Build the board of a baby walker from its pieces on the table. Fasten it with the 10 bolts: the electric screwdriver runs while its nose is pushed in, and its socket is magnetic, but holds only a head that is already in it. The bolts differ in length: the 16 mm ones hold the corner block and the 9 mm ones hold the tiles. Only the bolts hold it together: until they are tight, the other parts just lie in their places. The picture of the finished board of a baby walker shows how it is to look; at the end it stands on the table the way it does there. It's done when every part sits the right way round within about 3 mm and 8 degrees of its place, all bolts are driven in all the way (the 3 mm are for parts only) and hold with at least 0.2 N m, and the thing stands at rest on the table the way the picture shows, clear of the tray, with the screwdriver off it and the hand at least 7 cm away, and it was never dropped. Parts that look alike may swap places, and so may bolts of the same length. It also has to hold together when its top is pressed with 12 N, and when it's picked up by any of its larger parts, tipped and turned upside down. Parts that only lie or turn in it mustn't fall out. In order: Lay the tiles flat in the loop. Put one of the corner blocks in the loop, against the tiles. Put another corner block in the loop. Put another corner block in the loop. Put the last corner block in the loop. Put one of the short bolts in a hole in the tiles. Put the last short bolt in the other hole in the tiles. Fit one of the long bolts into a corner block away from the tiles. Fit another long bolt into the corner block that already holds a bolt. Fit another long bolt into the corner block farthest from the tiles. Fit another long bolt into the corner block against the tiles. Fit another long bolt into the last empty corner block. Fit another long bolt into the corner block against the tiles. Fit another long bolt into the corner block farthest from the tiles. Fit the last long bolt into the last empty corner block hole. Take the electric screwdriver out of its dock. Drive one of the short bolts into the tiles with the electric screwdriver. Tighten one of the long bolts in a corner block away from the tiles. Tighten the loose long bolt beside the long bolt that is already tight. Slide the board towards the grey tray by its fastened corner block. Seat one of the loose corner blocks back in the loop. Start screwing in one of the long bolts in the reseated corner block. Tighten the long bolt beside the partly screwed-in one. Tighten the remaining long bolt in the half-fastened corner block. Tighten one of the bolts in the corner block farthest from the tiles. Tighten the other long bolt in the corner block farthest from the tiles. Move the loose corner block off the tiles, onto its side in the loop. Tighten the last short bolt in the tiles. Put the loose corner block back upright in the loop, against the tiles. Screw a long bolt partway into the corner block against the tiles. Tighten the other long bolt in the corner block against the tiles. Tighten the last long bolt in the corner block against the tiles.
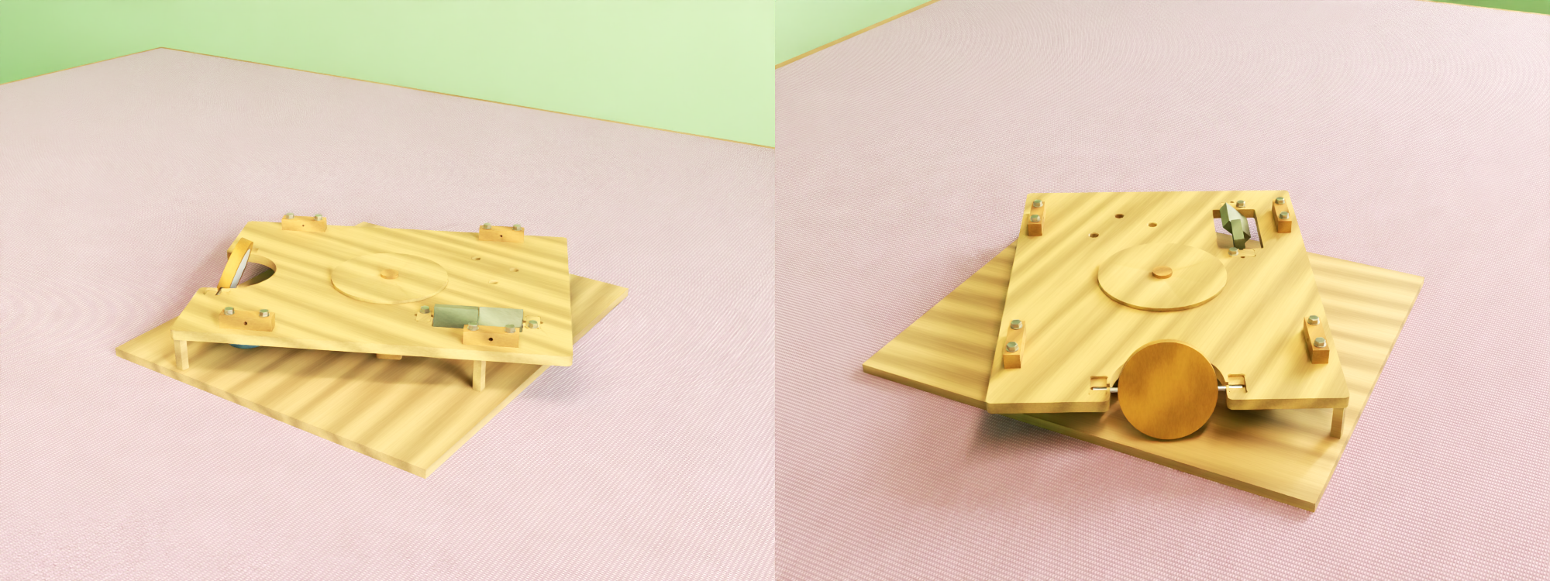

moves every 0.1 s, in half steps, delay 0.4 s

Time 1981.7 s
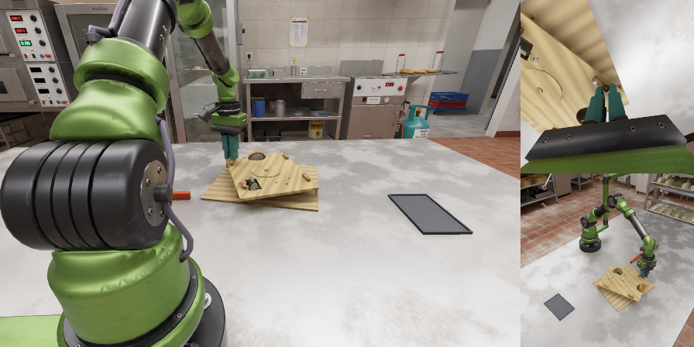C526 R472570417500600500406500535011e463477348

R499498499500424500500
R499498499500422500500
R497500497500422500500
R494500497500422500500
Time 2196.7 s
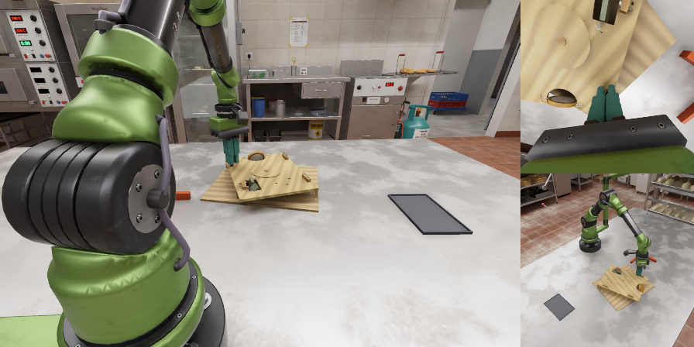C526 R474570407501600500418501443006e471471342

R497502503501576499500
R497502503501578499500
R497500503503578500500
R497500503501578501500
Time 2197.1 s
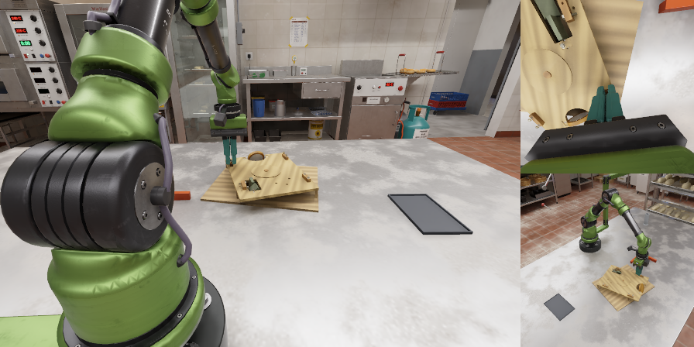C526 R473570407500600500400500497006e467471342

R499500504500578500500
R499500504500578500500
R499500504501576499500
R499500504501576499500
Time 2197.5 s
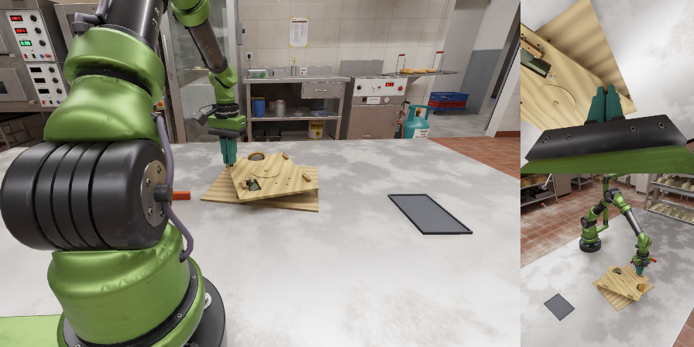C526 R472570407500600500414500551006e463471342

R500500506500578500500
R500500506501578501500
R502500504503568500500
R500500503501554499500
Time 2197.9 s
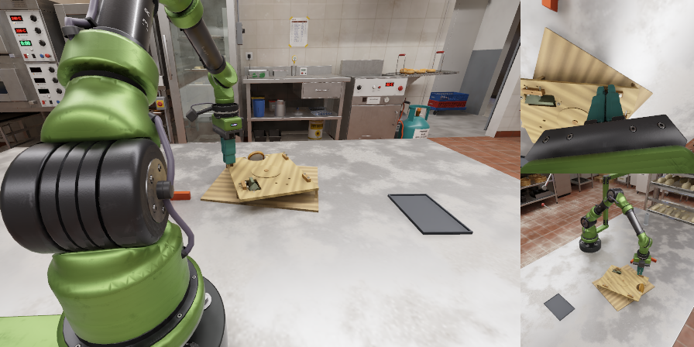C526 R472570408501600500455500590006e458472343

R500500500500534500514
R500500500500514500505
hold
hold
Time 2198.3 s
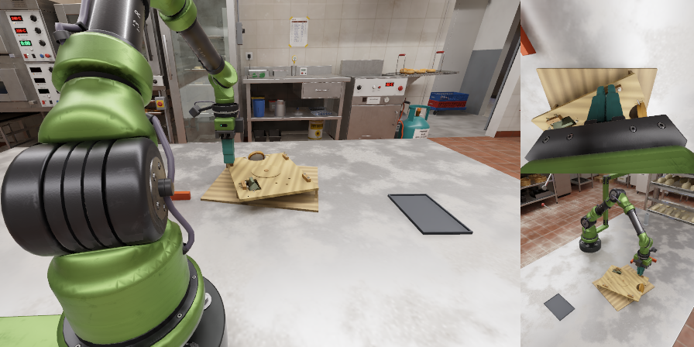C526 R472570409500600501507499600006e454473344

R500500500500500500500
hold
R500500500500492500500
R500500497500476500500
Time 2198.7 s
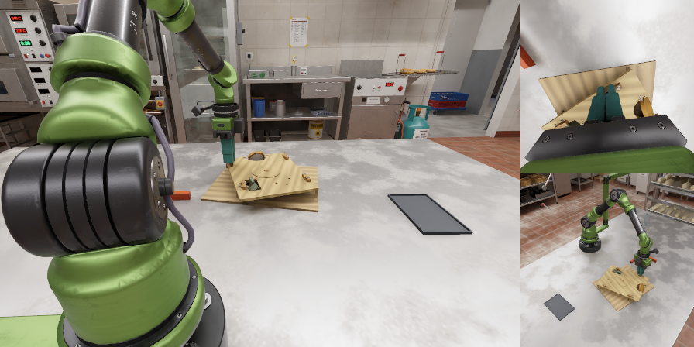C526 R472570409500600501517499599012e453474344

R500500497500456500500
R498500496500438500500
R498500496499426499500
R500500497499422499500
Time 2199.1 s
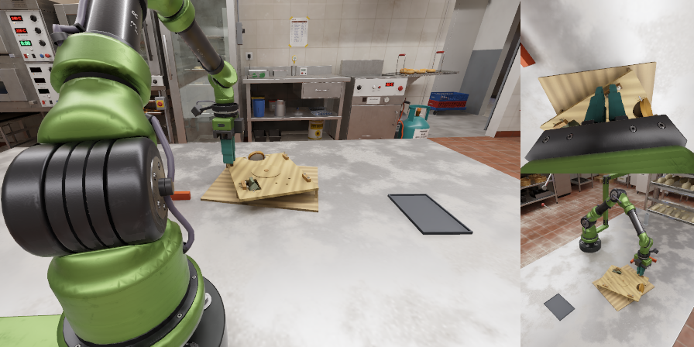C526 R472570409500600501513499599011e453474344

R501500499500422500500
R503500497500424500500
R506500497500424500500
R506500497500422500500
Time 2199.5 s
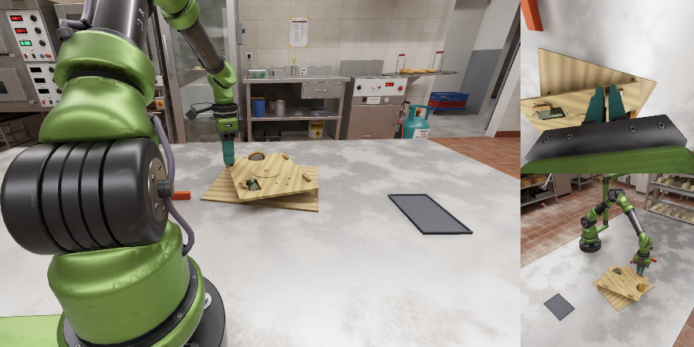C526 R472570408501600500467500594011e456472343

R503500497500422500500
R501500499499422499500
R504500498499422499500
R504500498500424500500
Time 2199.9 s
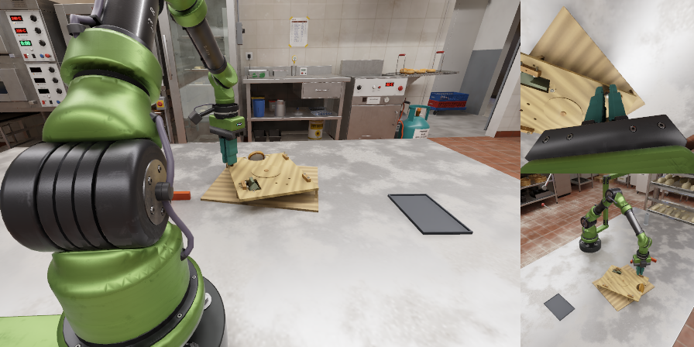C526 R473570408500600501421500561011e461471343

R503500500500424500500
R504500501500422500500
R506500503499422499500
R506500503499422499500
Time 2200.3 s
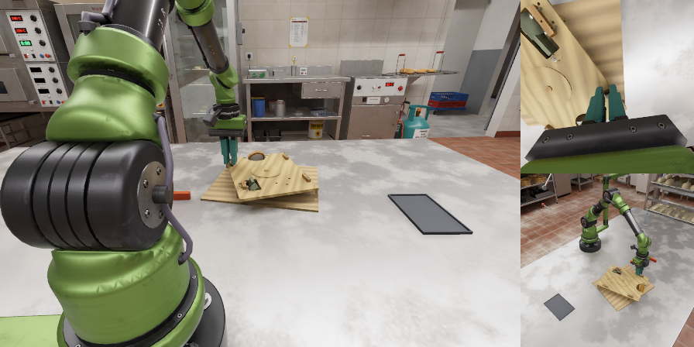C526 R473570407501600500400501508011e465471342

R503500503500422500500
R504500501500424500500
R504500501500424500500
R503500503500422500500
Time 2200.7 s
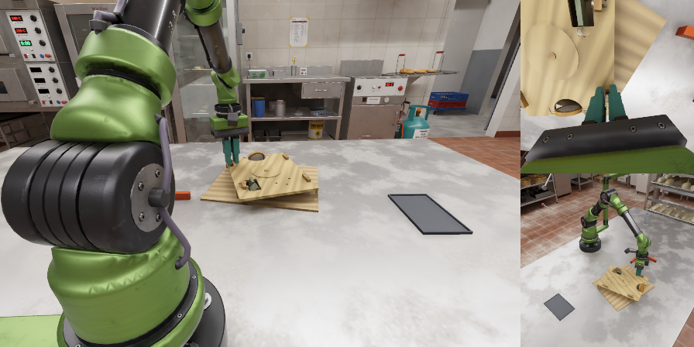C526 R474570408501600500412501453011e470471342

R502500504500422500500
R502500504499422499500
R502500504499422499500
R499500504500422500500
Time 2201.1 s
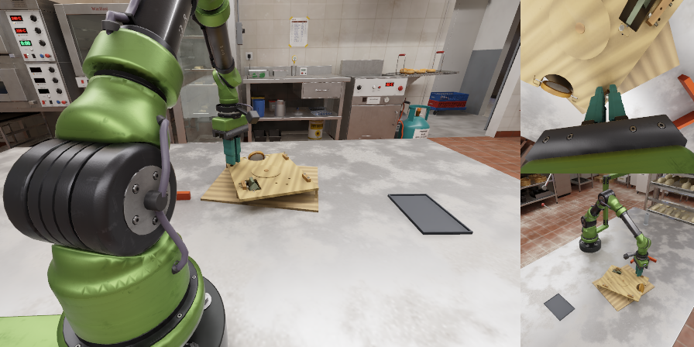C526 R475570408500600500451501413011e474472342

R499500504500424500500
R497500503500424500500
R497500503500432500500
R499500501500446500500
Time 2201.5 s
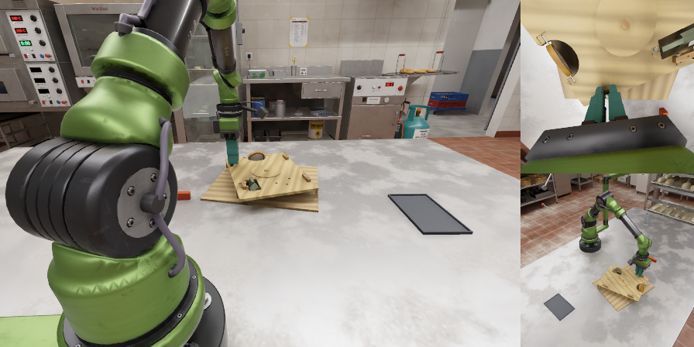C526 R475570409501600500507500400011e478473342

R499498501500466500500
R499500501500484500500
R499500501500496500500
hold
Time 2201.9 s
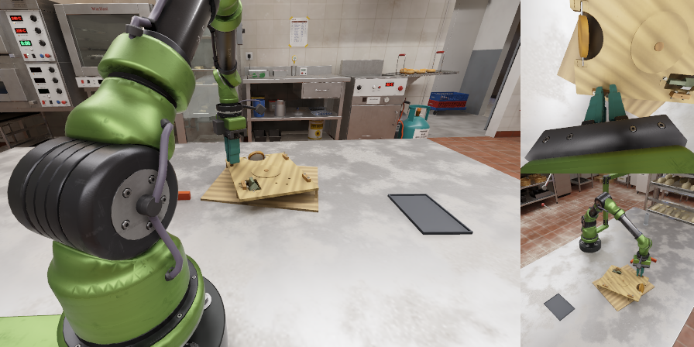C526 R475570409500600500551500414011e481474342

hold
hold
hold
hold
hold
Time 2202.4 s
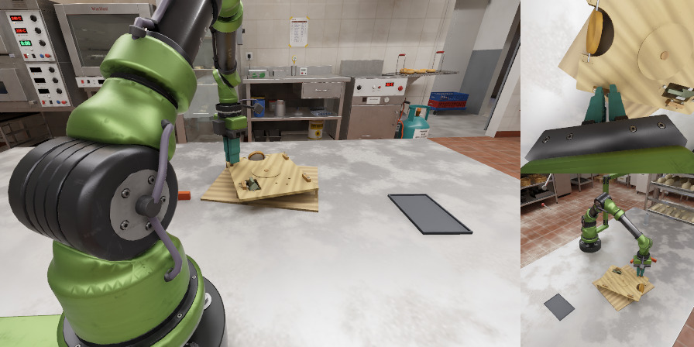C526 R474570410500600500565500424011e482474342

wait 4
R500500500500500500497
hold
hold
R500500500500500500508
R500500500500500500497
hold
R500500500500500500497
hold
hold
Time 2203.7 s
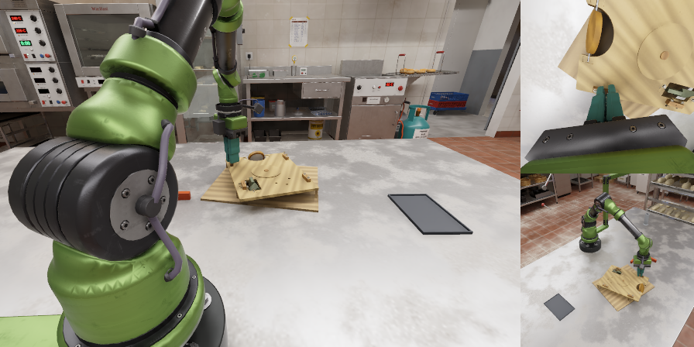C526 R474570410500600500564500424009e482474342

R501500499500512500500
R501500499500528500500
R503500497500548500500
R503500497500566500500
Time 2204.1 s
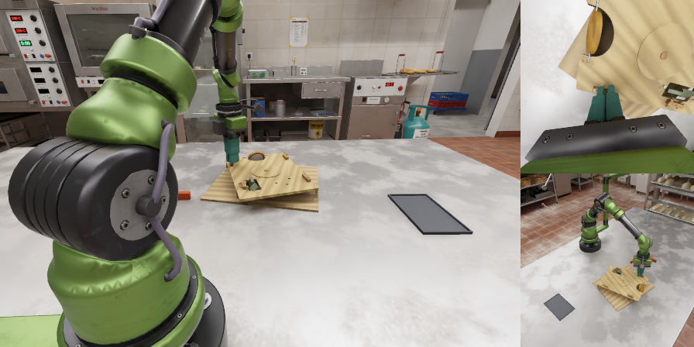C526 R474570410500600500564500424006e482474342

R501498496500574500500
R501498496500576500500
R501498496500578500500
R503500497500578500500
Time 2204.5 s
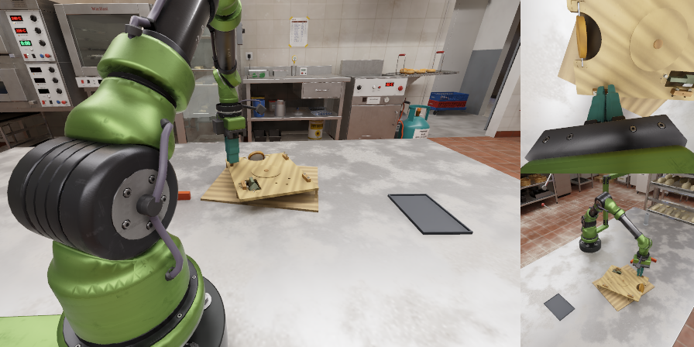C526 R474570409500600500543500410006e481474342

R503500497500578500500
R501500496499578499500
R500500494499578499500
R500500494500578500500
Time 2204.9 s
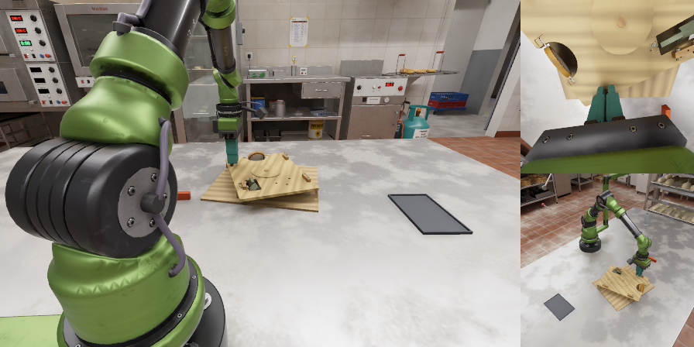C526 R474570409500600501487501401006e477473342

R500500494500578500500
R500500494500578500500
R498500496499576499500
R497500497499576499500
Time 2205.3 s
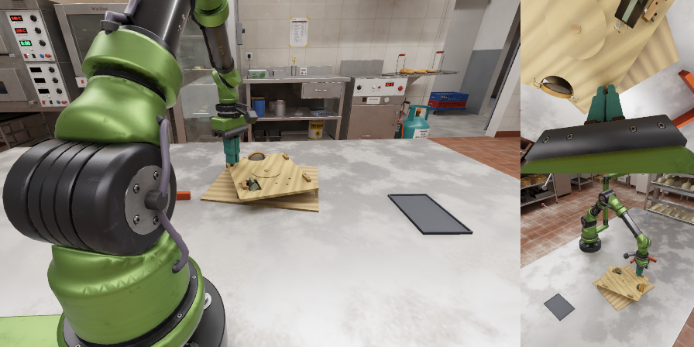C526 R474570408500600500435500424006e473472342

R496500499500578500500
R496500499500578500500
R494500500500578500500
R494502500500578500500
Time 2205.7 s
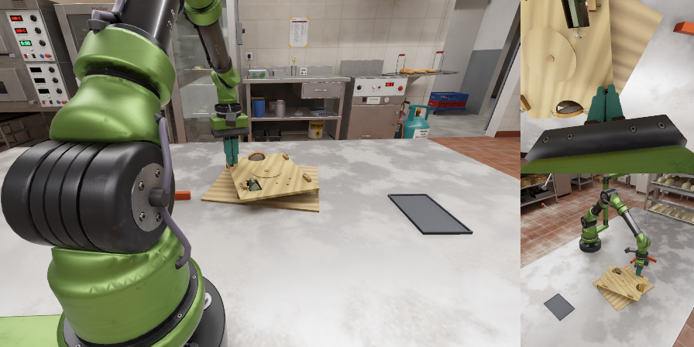C526 R474570407500600500404501471006e469471342

R496502502500578500500
R494502503500576503500
R494502503501576501500
R496502504500578500500
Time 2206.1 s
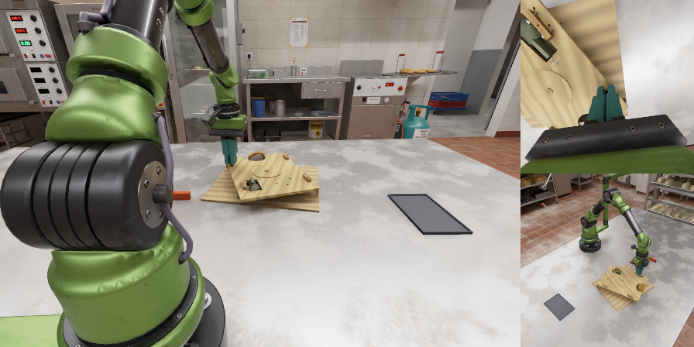C526 R473570407501600500404501528006e465471342

R496500504500578500500
R496500504501576501500
R496500504501576501500
R496500504501578501500
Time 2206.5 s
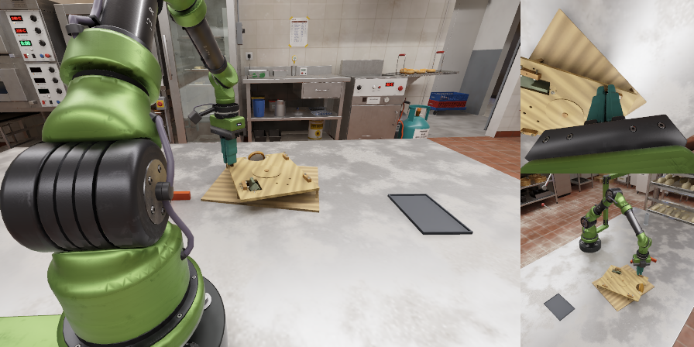C526 R472570408501600500434500575006e460471343

R496500504501566501500
R497500503500550500505
R496500502500530500500
hold
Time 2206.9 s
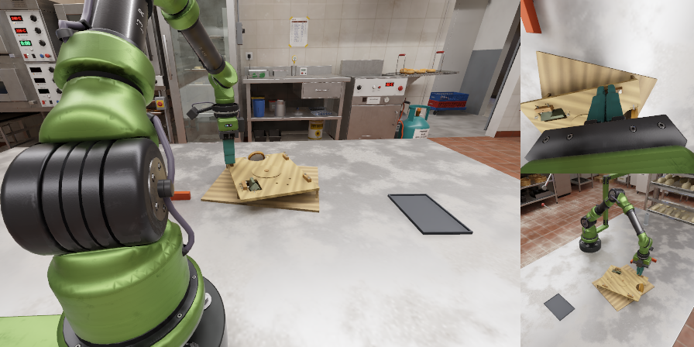C526 R472570408501600500486500599006e456473343

hold
hold
hold
hold
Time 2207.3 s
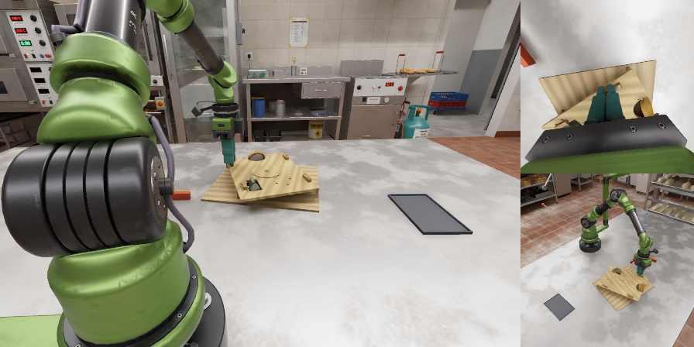C526 R472570409501600500518500598006e453474344

R501500501500488500500
R501500501500472500500
R501500499500452500500
R501500496500434500500
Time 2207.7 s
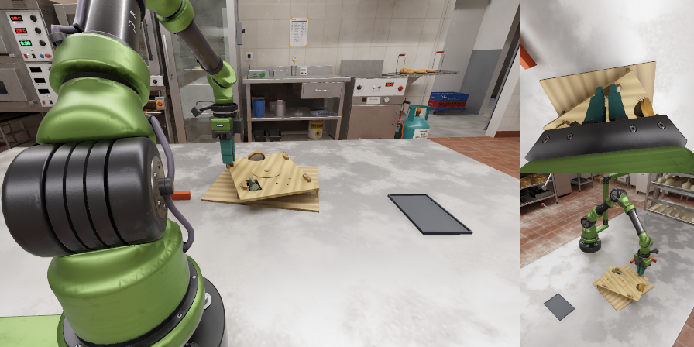C526 R472570409501600500518500598011e452474344

R501500496500424500500
R501500496500424500500
R503500497500424500500
R503500497500422500500
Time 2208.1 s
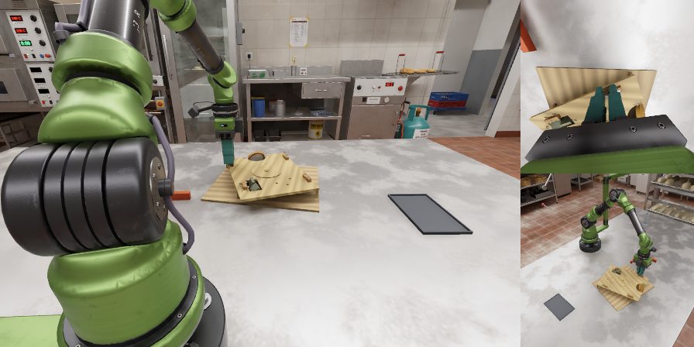C526 R472570409501600500492500600011e454473344

R503500497499422499500
R503500497499422499500
R503500497499422501500
R504500498499422501500
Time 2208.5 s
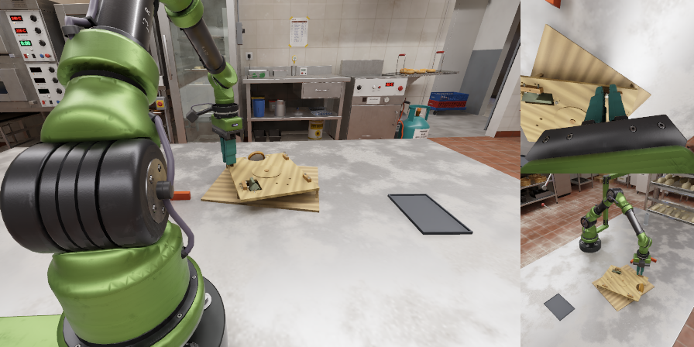C526 R472570408501600501439500580011e459472343

R504498498500424500500
R503498500500424500500
R503500500500422500500
R504502501500422500500
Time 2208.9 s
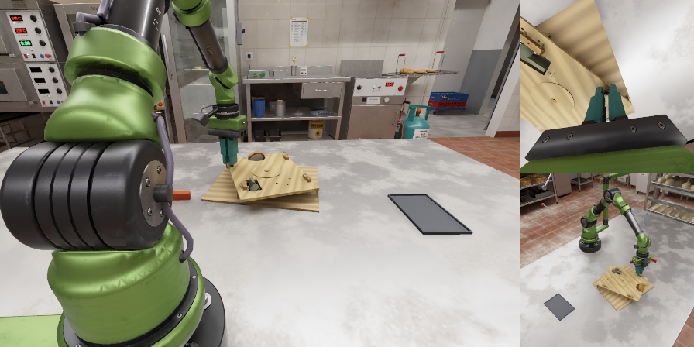C526 R473570407500600500406500533011e463471342

R504502501500422500500
R506500503500424500500
R504500504500424500500
R503500503499422499500
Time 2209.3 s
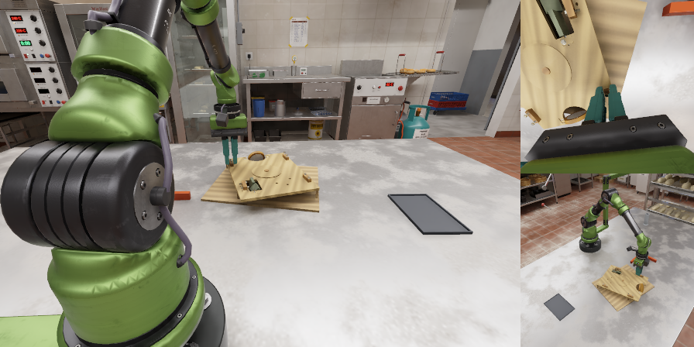C526 R473570407500600500403500477011e468471342

R503500503499422499500
R502500504500422500500
R500502503500422500500
R500500503500422500500
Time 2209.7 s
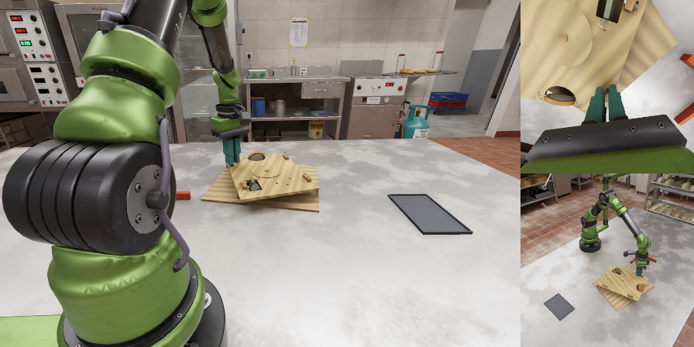C526 R474570408500600500430500428011e472471342

R502500504500424500500
R502500504500424500500
R499500504500422500500
R497498503500422500500
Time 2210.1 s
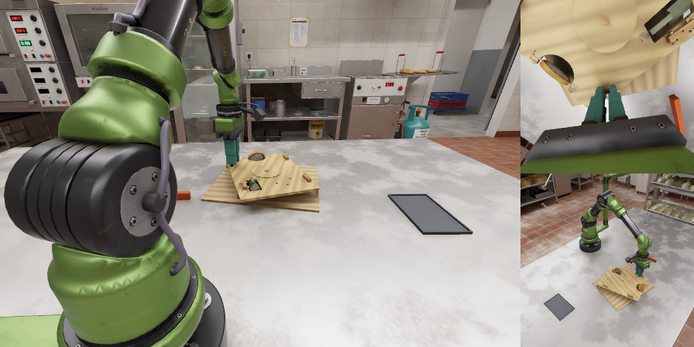C526 R475571408500600500481500402011e476472342

R497500503500434500500
R500500503500450500500
R499500501500470500500
hold
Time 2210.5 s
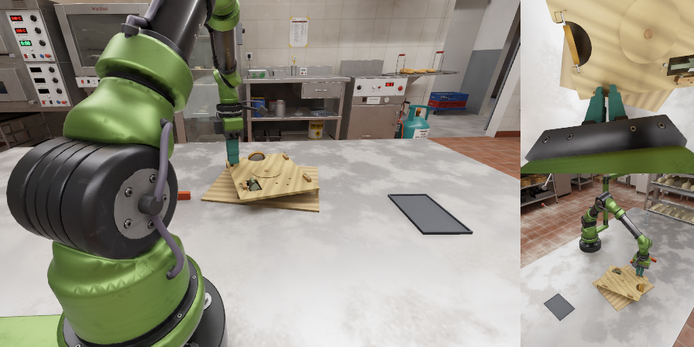C526 R475570409500600500530500405011e480474342

R500500500
hold
hold
hold
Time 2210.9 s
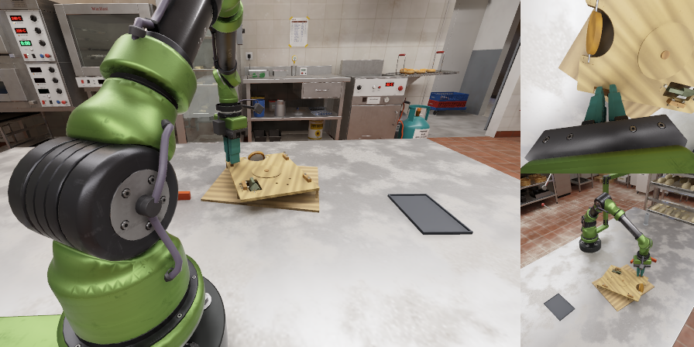C526 R474570410500600500564500423011e482475342

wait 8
R501500499
R503500500500498500497
hold
hold
R500500500500502500508
R500500500500502500497
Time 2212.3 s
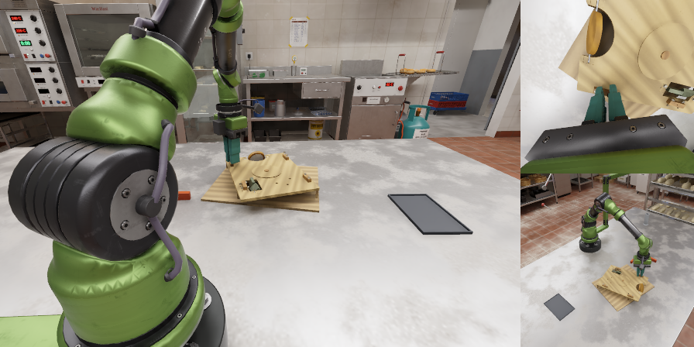C526 R474570410500600500564500423011e482474342

R500500500500500500500
R500500500500500500497
hold
hold
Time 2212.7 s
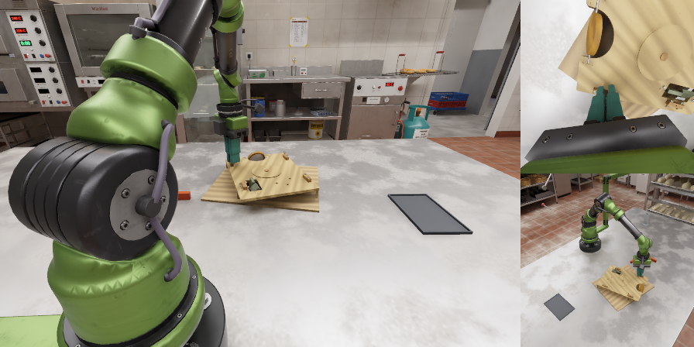C526 R475570410500600500564500423007e482475342

hold
R500500500500502500500
R500500500500516500500
R501500499500534500500
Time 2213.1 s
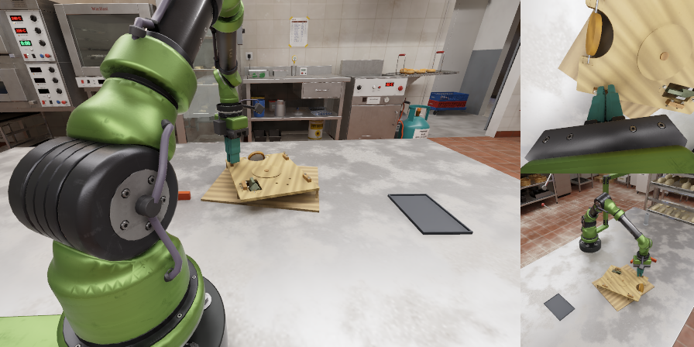C526 R475570410500600500564500423006e482474342

R500498497501556501500
R500498497501570501500
R500498497500576500500
R500498497500578500500
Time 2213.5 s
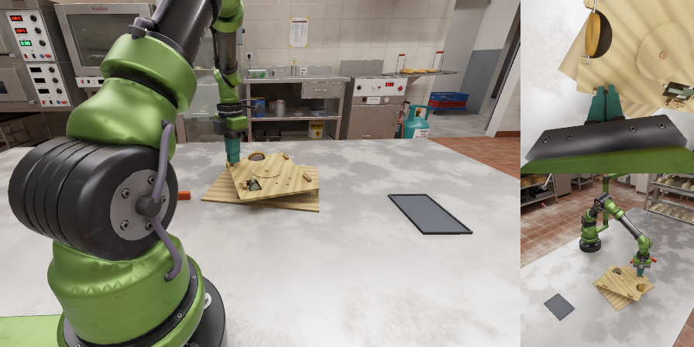C526 R475570410500600500560499420006e482474342

R498498496500578500500
R497498497500578500500
R496498496500578500500
R496498496500578500500
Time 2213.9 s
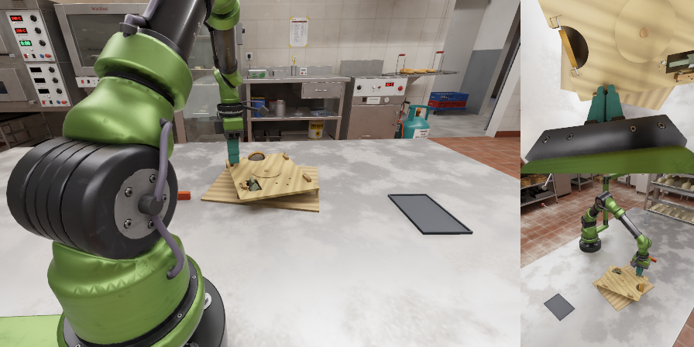C526 R475570409500600500517500402006e479473342

R498498496501578501500
R497498497501578501500
R499498499500576500500
R496498499500576500500
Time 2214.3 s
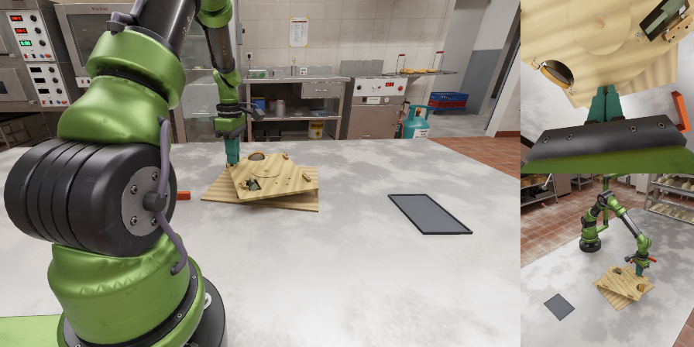C526 R475570408501600500461500408006e475472342

R497500500500578500500
R497500500501578501500
R497500500501578501500
R497500500500578500500
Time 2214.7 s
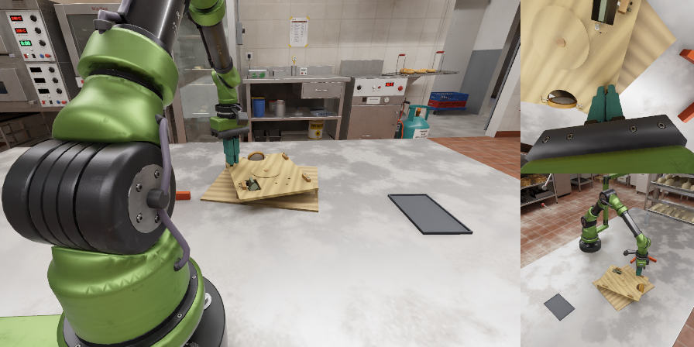C526 R474570407501600500417501444006e471471342

R497500500500578500500
R497500500500578500500
R499500499500576500500
R500500500500576500500
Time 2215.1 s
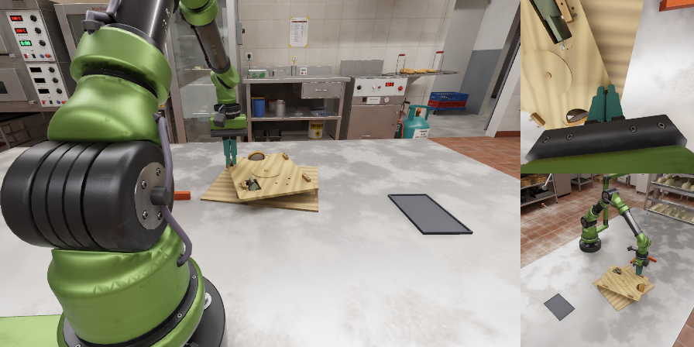C526 R473570407500600501400500498006e467471342

R500500500500578500500
R501500501500578500500
R500500503500578500500
R500500503500578500500
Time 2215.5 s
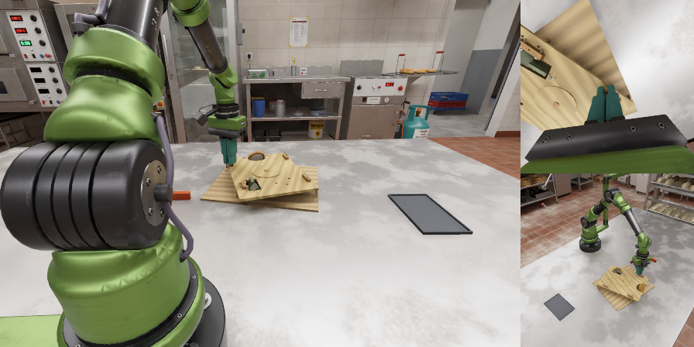C526 R473570407500600500415500552006e462471342

R502500504501578499500
R504498504501574499500
R503498503500560500500
R500500503500542500505
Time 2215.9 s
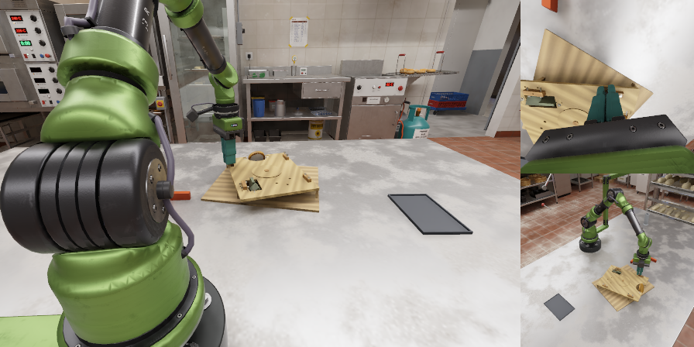C526 R472570408500600500457500590006e458472343

R499500501499522499500
hold
hold
R501500499500496500500
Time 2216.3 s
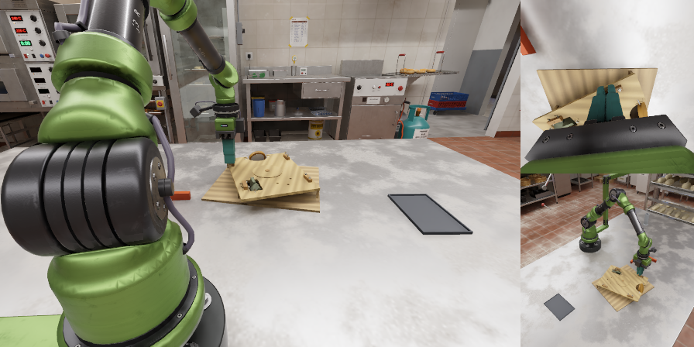C526 R472570409500600501508499600006e454473344

R500500497500482500500
R500500497500464500500
R498500496500444500500
R498500496500430500500
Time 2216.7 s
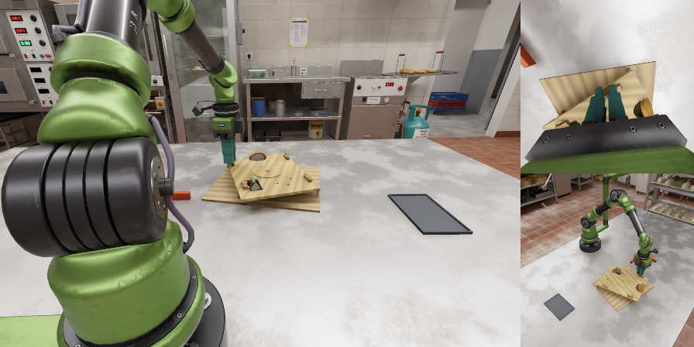C526 R472570409501600500517500598011e453474344

R500500497500424500500
R501500499500422500500
R501500499500422500500
R500500497500424500500
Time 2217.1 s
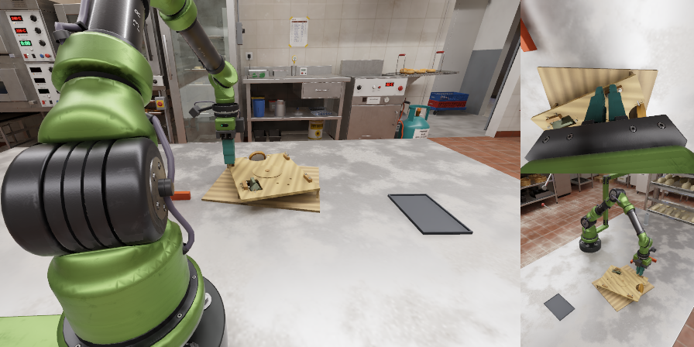C526 R472570408501600500493500600011e455473344

R503500497500424500500
R504500498500422500500
R504500498499422499500
R504500498499422499500
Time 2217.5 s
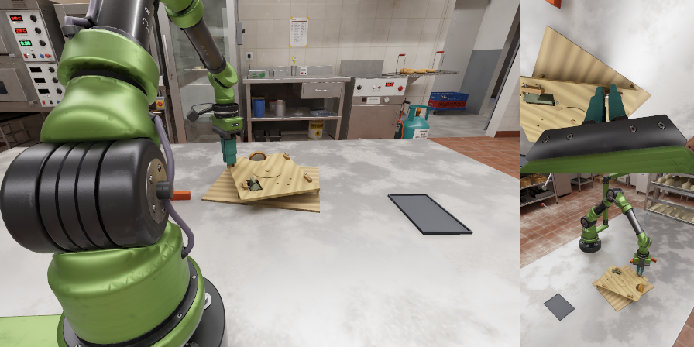C526 R472570408500600500440500580011e459472343

R504500498500422500500
R506500500500424500500
R506498500500424500500
R504498501500422500500
